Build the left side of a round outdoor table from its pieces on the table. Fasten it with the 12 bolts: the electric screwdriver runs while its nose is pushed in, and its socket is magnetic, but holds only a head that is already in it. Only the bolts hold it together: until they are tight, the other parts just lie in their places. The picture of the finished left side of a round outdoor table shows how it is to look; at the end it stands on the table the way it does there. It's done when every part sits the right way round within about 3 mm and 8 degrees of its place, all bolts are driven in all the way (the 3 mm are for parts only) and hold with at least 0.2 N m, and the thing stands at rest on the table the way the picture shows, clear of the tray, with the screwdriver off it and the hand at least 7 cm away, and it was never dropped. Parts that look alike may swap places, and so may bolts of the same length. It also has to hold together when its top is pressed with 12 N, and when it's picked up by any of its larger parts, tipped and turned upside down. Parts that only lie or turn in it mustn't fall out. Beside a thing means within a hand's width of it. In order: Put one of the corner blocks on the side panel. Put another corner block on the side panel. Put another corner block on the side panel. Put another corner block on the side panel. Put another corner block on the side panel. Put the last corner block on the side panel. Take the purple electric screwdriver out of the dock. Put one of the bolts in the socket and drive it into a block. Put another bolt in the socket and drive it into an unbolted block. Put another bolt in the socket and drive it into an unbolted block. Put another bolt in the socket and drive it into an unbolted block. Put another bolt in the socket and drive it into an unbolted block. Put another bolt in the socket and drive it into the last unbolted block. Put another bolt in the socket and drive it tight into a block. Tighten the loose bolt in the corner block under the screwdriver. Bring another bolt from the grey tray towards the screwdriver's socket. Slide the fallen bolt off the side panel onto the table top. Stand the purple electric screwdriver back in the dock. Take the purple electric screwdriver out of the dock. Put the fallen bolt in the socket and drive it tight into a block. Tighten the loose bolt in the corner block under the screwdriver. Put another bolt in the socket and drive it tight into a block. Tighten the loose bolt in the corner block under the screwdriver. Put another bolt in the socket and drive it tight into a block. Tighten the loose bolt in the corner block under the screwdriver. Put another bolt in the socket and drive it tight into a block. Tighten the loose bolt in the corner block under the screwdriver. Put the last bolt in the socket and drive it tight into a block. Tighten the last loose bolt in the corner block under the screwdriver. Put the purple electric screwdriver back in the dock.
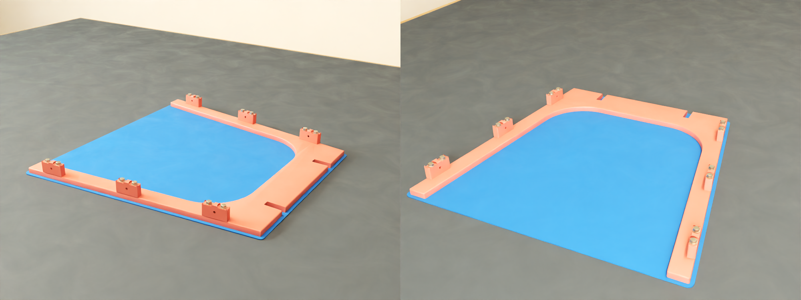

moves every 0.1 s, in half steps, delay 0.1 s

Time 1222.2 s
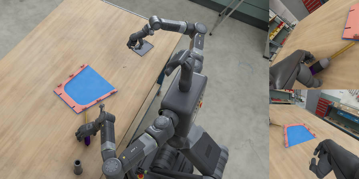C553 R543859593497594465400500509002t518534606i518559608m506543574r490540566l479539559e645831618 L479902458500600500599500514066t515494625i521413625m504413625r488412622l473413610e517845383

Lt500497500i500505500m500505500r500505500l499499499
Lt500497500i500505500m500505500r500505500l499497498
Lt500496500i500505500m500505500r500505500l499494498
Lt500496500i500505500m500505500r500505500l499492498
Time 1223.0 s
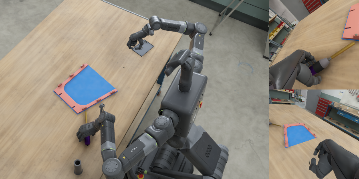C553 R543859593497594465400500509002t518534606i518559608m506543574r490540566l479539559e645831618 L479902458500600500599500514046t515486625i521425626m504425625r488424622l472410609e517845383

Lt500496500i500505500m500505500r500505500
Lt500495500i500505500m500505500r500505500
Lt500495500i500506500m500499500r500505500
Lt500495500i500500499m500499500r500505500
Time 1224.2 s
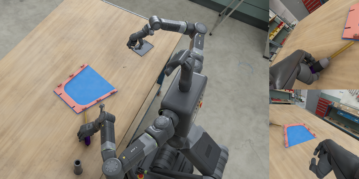C553 R543859593497594465400500509002t518534606i518559608m506543574r490540566l479539559e645831618 L479902458500600500599500513028t516474624i521431626m504431625r487431622l472411609e517845383

Ll500502501
Ll500502500
Lr500505499
Lt502469488l501500500
L501490498l500501500
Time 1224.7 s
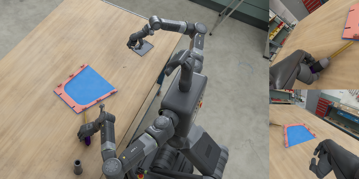C553 R543859593497594465400500509002t518534606i518559608m506543574r490540566l479539559e645831618 L479902458500600500599500513028t516474624i520432626m503431625r487432622l472415609e517845383

L500478497l500501500
L500458497l500501500
L500436500
L504424501t501470488l500501500e497472497
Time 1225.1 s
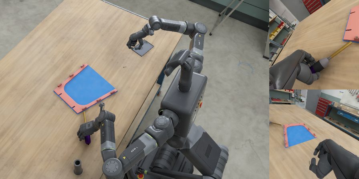C553 R542859593497594465400500509002t518534606i518559608m506543574r490540566l479539559e645831618 L479897458500600500599500514028t517474624i520431626m503432625r487433622l472415610e518844383

L504420501l501500500
L503424500t500470488
L501424498t500470489l500500499
L501424498
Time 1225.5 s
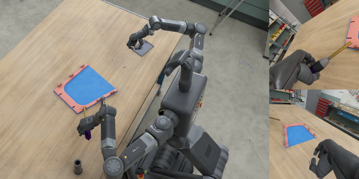C553 R543859593497594465400500509002t518534606i518559608m506543574r490540566l479539559e645831618 L480882458500600500599500514028t516474624i520431626m503432625r487433622l473415610e517839383

L500424500
L500432500l500502500
L501444498l500503501
L501460498t500470489l500503501
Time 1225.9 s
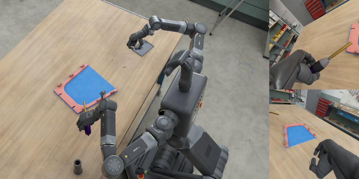C553 R543859593497594465400500509002t518534606i518559608m506543574r490540566l479539559e645831618 L479869458500600500599500514028t516474624i520432626m503432625r487433622l472417609e516835384

L500474500t499470489
L500484500
L501490498
Ll500499500
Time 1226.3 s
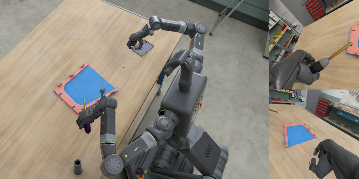C553 R542859593497594465400500509002t518534606i518559608m506543574r490540566l479539559e645831618 L479865458500600500599500514028t516474624i520432626m503432625r487433622l472419610e515834385

L503494500m501508497
hold
hold
Li501521493
hold
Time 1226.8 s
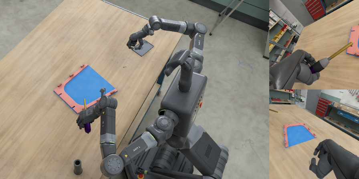C553 R542859593497594465400500509002t518534606i518559608m506543574r490540566l479539559e645831618 L479864458500600500599500514028t515474624i520432626m504432625r487433622l472418610e515834385

hold
hold
hold
hold
L501496498
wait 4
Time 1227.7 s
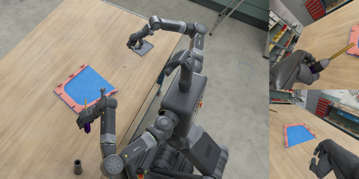C553 R542859593497594465400500509002t518534606i518559608m506543574r490540566l479539559e645831618 L479864458500600500599500514028t515475624i522432626m504432625r487432622l472418610e515834385

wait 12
Lt501469489
Lr501506498
hold
hold
Lr500505499
hold
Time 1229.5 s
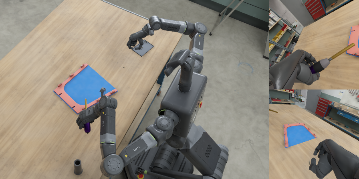C553 R542859593497594465400500509002t518534606i518559608m506543574r490540566l479539559e645831618 L479864458500600500599500514028t515475624i522432626m504432625r488432621l472418610e515834385

hold
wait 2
Li498520493
hold
hold
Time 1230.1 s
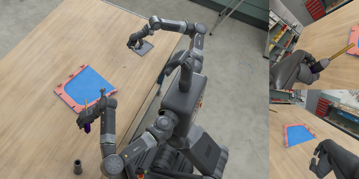C553 R542859593497594465400500509002t518534606i518559608m506543574r490540566l479539559e645831618 L479864458500600500599500514028t515475624i521432625m504432625r488432622l472418610e515834385

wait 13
Lt502469489
hold
hold
hold
hold
Lt501469489
hold
hold
hold
hold
hold
hold
hold
Li500521493
R502496501t499495500i499505500 L498494499499502502500
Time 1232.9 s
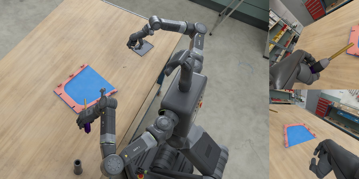C553 R542859593497594465400500509002t518534606i518559608m506543574r490540566l479539559e645831618 L479864458500600500599500514028t515475624i521432625m504432625r488432622l472418610e515834385

R502496501500502500500t499489500i499511500 L491490498493506505500
R500496503t499485501i498516500 L478482498485510509500
R502498501t498488501i498513499 L466474498477516512500e486488517
Rt499491501i499508500 L450466498468522518500
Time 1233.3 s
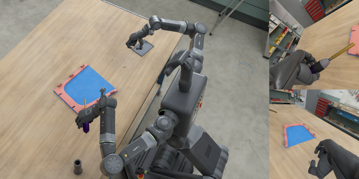C553 R542859593497594465400500510017t517525606i517569608m506544574r490540566l479539559e645831618 L477863458497600495599503510028t515475624i522433626m504432625r488432622l472418610e514834386

Rt499496500 L439460499461528522500
Ri500501500 L432458498456532526500
R502498501 L429456496453534526500
L429456496453534526500m500507498
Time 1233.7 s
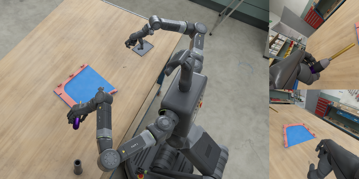C553 R542859593497594465400500510028t516517607i516577608m506544574r490540566l479539559e645831618 L467857457484596475599515493028t515475624i522433626m504432625r488432622l472418610e510831391

L428456493454534527500
L431458493454534527500e501488498
L429458492452534528500
L428458490452534528500
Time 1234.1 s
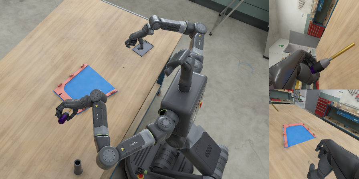C553 R542859594497594465400500510029t516517607i516577607m506544574r490540566l479539559e645831618 L449848455457576451588525460028t515475624i522433626m504432625r488432622l472418610e509829392

L425456491452536528500t502469489
L425456491454536527500
L426456489454536527500
L428458487454534527500
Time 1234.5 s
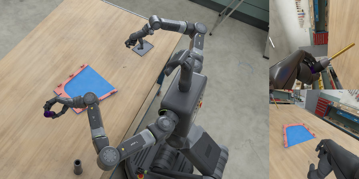C553 R542859594497594465400500510029t516517607i516577607m506544574r490540566l479539559e645831618 L433839453433548443571521433028t516475624i522433626m504432625r488433622l472418610e510828391

L429460486454534527500t501469489
L432466486456534526500e513494484
L439478486458530523500i498521493
L455496489469524519500
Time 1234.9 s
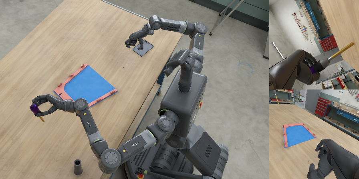C553 R542859594497594465400500510029t516517607i516577607m506544574r490540566l479539559e645831618 L419831451417521449554510416028t516475624i522433626m504432625r488433622l472418610e512828388

L475520493484514510500m501507498
R501498498 L491528498495506503500r500505499
L500522500
L502512501
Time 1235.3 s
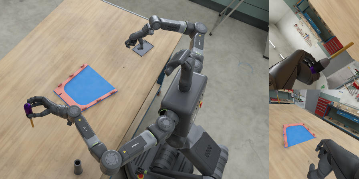C553 R542859594497594465400500510029t516517607i516577607m506544574r490540566l479539559e645830618 L411833450409503458542499409028t516475624i521432626m504432625r488433622l472418610e513830387

L503506500
Lr501505498
hold
hold
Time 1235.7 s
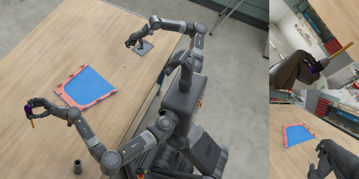C553 R542859593497594465400500510029t516517607i516577607m506544574r490540566l479539559e645830618 L411835450409503459541499409028t516475624i521432626m505432625r487433622l472418610e513831387

Lt500469489
Lr500504499
hold
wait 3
B497500500
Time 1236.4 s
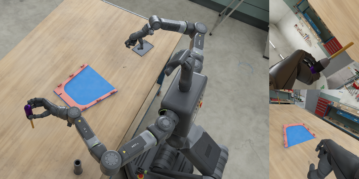C553 R542859593497594465400500510029t516517607i516577607m506544574r490540566l479539559e645830618 L411835450409503459541499409028t516475624i521432626m505432625r488433621l472418610e513831387

B489502500
B478504500
B467506500
B456507501
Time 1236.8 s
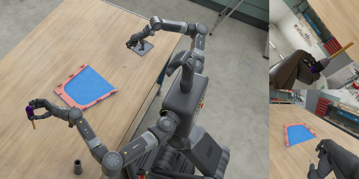C553 R545859591497594465400501510029t516517607i516577607m506544574r490540566l479539559e649830615 L414835448409503459541498409028t516475624i521432626m505432625r488433621l472418610e517830384

B448509501
B441510501
B438510501
B437510501
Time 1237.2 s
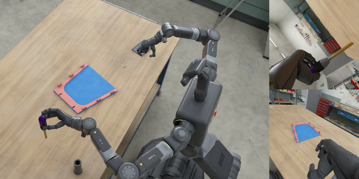C553 R564859577497594465400500509029t516517607i516577607m506544574r490540566l479539559e667830602 L433835434409503458542499409028t516475624i521432626m505432625r488433621l472418610e536830370

L500498503 B438511501
B439511501
B445509500
Lt499469489 B452508500
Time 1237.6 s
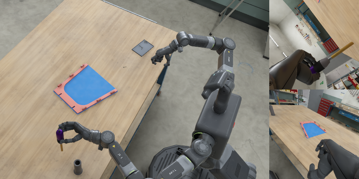C553 R584859563497594465400500509029t516517607i516577607m506544574r490540566l479539559e688830586 L453835419409503458542499409028t516475624i521432626m505432625r488433621l472418610e558831354

B462506501
B472505501
Lt500469489 B483503500
hold
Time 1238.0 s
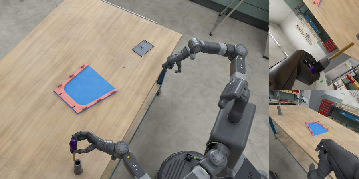C553 R601858550497594465400500509029t516517607i516577607m506544574r490540566l479539559e703830576 L471835406409503458542499409028t516475624i521433626m505432625r488433621l472418610e573831344

hold
hold
hold
hold
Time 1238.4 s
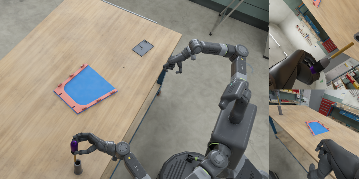C553 R601859550497594465400500509029t516517607i516577607m506544574r490540566l479539559e704830575 L471835406409503458542499409028t516475624i521433626m505432625r488433621l472418610e574831343

hold
hold
hold
hold
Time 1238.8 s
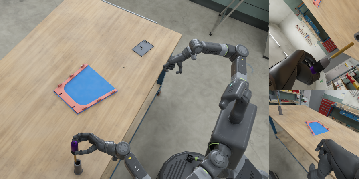C553 R602859550497594465400500509029t516517607i516577607m506544574r490540566l479539559e704830575 L471835405409503458542499409028t516475624i521433626m505432625r488433621l472418610e574831343

hold
hold
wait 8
Li499521492
hold
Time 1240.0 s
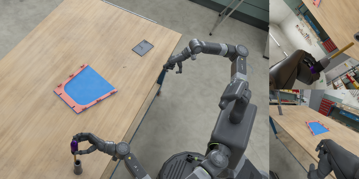C553 R602859550497594465400500509029t516517607i516577607m506544574r490540566l479539559e704830575 L471835406409503458542499409028t516475624i521433626m505432625r488433621l472418610e574831343

hold
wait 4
Lm500507497
hold
L504498501
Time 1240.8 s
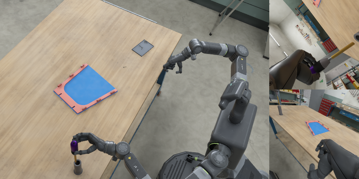C553 R602859550497594465400500509029t516517607i516577607m506544574r490540566l479539559e704830575 L471835406409503458542499409028t516475624i522433625m505432625r488433621l472418610e574831343

L509504502
L513514503498500499500m500507498
L513530503
L509542502
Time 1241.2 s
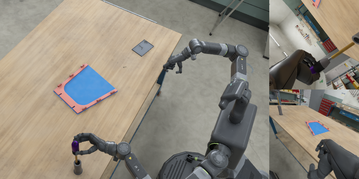C553 R602859550497594465400500509029t516517607i516577607m506544574r490540566l479539559e704830575 L472837406409503458542498409028t516475624i522433625m504432624r488433621l472418610e574831343

L504550501
L503548500
L503548500
L503546500
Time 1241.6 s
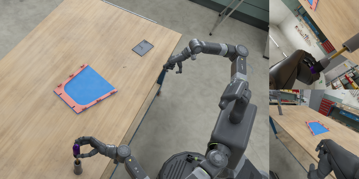C553 R602859550497594465400500509029t516517607i516577607m506544574r490540566l479539559e704830575 L473846406409504458542498409028t516475624i522433625m504432625r488433621l472418610e574834343

L503542500
L503534500
L503522500
L503512500
